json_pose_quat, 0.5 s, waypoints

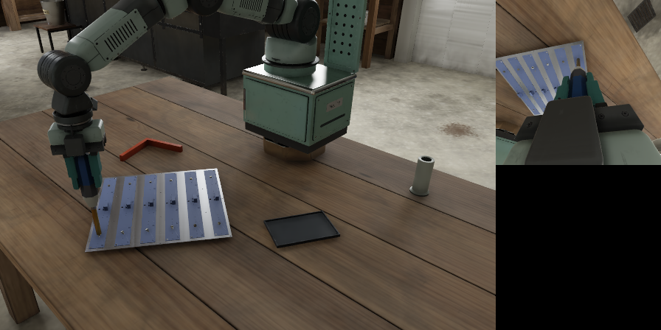R 654 -18 151, 0 1 -100, 81 -59 -1, 31. Camera 975 748 609, -63 -61 -48, -70 72 0
{"arm": {"position": [0.654, -0.018, 0.151], "rotation": [0.007, -0.891, -0.453, -0.003], "gripper": 0.031}}

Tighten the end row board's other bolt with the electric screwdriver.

{"arm": {"position": [0.655, -0.018, 0.144], "rotation": [0.004, -0.891, -0.453, -0.009], "gripper": 0.000}}
